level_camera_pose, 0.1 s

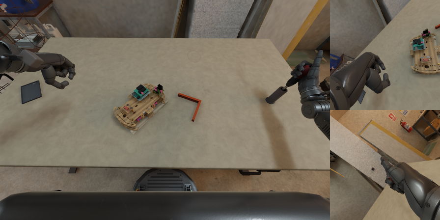R 551 366 473, -57 -10 82, 82 -11 56, 0, tips 66 95 79, 21 33 71, 5 28 62, -11 27 62, -30 56 80. L -331 331 318, 0 100 0, -18 0 -98, 4, tips 18 -33 107, 18 -61 108, 6 -44 74, -10 -40 66, -21 -39 59. Base. Head 0 55. Camera 588, 0 85 53, 100 0 0
R638591368443490582582489556000t500500500i500500500m500500500r500500500l500500500 L417583330500600500482500402004t500500500i500500500m500500500r500500500l500500500 B500500500 E500500

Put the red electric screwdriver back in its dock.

R638595368443491582582489556000t499501500i500500498m500502499r500502497l500501501 L417583330500600500482500402003
